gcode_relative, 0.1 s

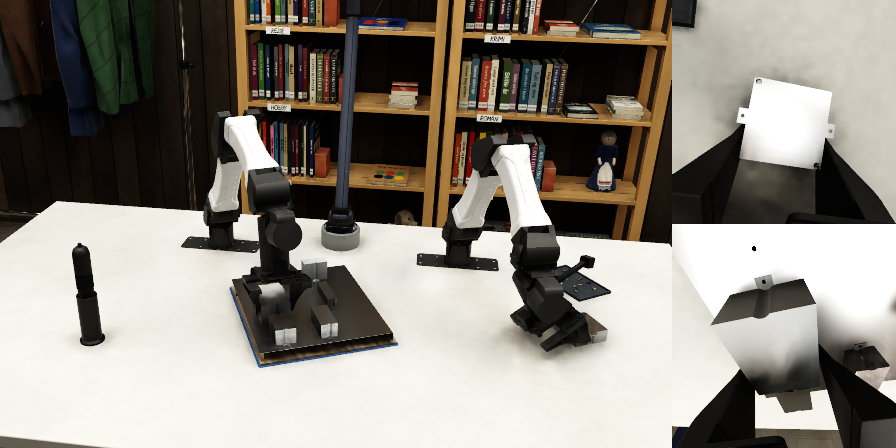R 437 -80 50, 22 10 -97, -42 91 0, 69. L 363 532 17, -22 45 -87, 89 45 0, 75. Camera 1689 208 791, -91 -12 -40, -14 99 2

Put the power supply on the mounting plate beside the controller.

T2 G91 G1 X0.1 Y0.0 Z0.0 A0.0 B0.2 C0.3 S67.9
